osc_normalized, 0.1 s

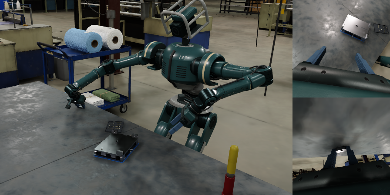R 369 -583 17, -56 -32 -77, 51 -86 0, 31. L 475 299 209, 39 -54 -74, -81 -58 0, 90. Base. Camera 1497 1092 816, -68 -65 -34, -70 72 3

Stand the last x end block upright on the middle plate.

[-0.005, 0.004, 0.013, 0.000, 0.000, 0.000, 0.65, 0.000, 0.000, 0.000, 0.000, 0.000, 0.000, -0.64, 0.000, 0.000, 0.000]
